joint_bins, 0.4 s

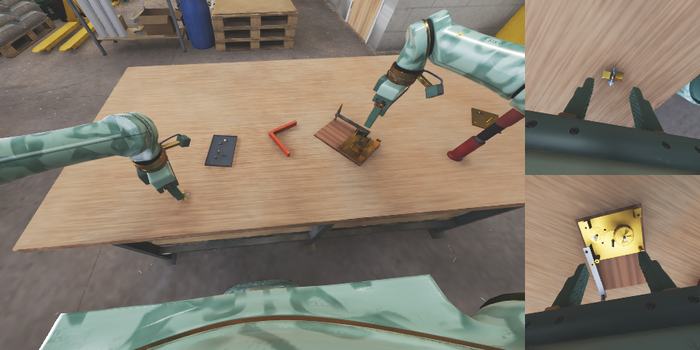R joints 100 51 -91 70 -125 107 128, 593 -403 140, 0 -2 -100, -61 79 -1, 70. L joints 89 52 -94 115 109 -97 31, 440 225 54, -4 -2 -100, -89 -46 5, 51. Torso joints 248. Base. Camera 175 -6 508, 54 -5 -84, -9 -100 0

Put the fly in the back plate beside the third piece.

128 128 128 128 128 128 128 163 112 125 127 121 108 142 118 118 128 128 128 128
